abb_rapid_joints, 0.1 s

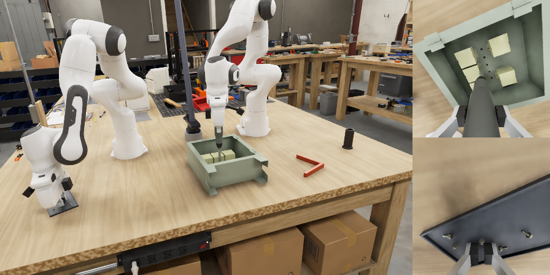R joints -1 30 -28 138 51 25 21, 429 -619 16, 2 11 -99, -99 11 0, 8. L joints 39 -1 8 143 0 37 -61, 381 21 190, 1 0 -100, 95 -32 0, 37. Camera 1413 -332 582, -89 26 -37, 30 95 -5
T_ROB_R: MoveAbsJ [-1.3,30.1,-28.3,138.3,50.9,25.5,21.1], vmax, fine, tool0;
T_ROB_R: g_MoveTo 7.9;
T_ROB_L: MoveAbsJ [39.0,-0.7,7.6,143.1,-0.2,37.5,-61.5], vmax, fine, tool0;
T_ROB_L: g_MoveTo 36.7;

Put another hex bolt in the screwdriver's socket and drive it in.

T_ROB_R: MoveAbsJ [-1.5,30.2,-28.2,138.3,51.1,25.4,20.9], vmax, fine, tool0;
T_ROB_R: g_MoveTo 0.0;
T_ROB_L: MoveAbsJ [38.9,-0.2,7.5,142.6,-0.2,37.9,-61.7], vmax, fine, tool0;
T_ROB_L: g_MoveTo 27.1;
